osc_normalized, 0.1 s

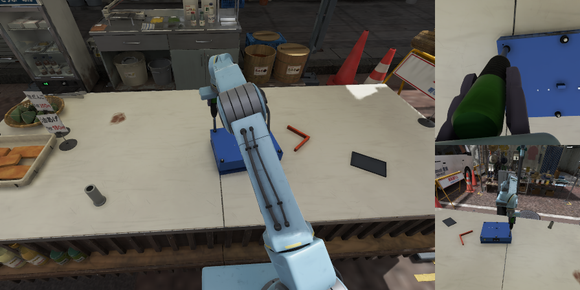R 785 138 258, 31 7 -95, 26 -96 1, 30. Base. Camera 20 180 778, 69 -4 -72, -6 -100 0

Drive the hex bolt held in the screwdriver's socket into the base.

[0.000, 0.000, 0.000, 0.000, 0.000, 0.000, 1.00, 0.000, 0.000, 0.000]
